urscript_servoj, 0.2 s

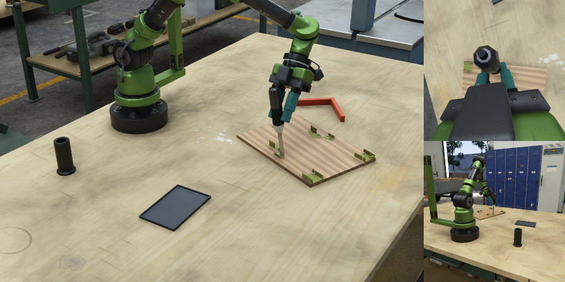R joints -1 37 27 89 -75 94 112, 450 39 887, 1 -54 -84, -99 10 -8, 28. Camera 1064 -1059 1503, -53 70 -48, 80 59 -2
servoj([-0.0151, 0.6481, 0.4658, 1.5447, -1.3132, 1.6446, 1.9538])
rq_move(180)

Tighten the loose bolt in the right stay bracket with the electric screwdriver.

servoj([-0.1254, 0.7398, 0.3881, 1.4031, -1.3943, 1.8243, 1.8286])
rq_move(255)
